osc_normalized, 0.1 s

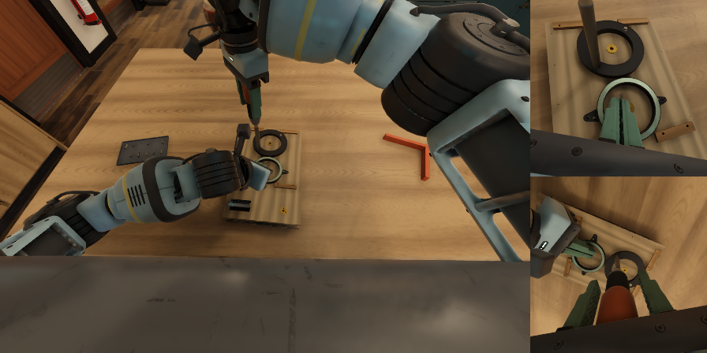R 563 39 190, -5 -6 -100, 87 49 -8, 52. L 484 15 49, 58 -33 -75, -50 -87 1, 2. Base. Camera 199 0 475, 51 1 -86, 1 -100 0

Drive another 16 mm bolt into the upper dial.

[0.008, 0.003, 0.000, -0.017, -0.019, -0.295, 0.06, 0.000, 0.000, 0.000, 0.000, 0.000, 0.000, 1.00, 0.000, 0.000, 0.000]
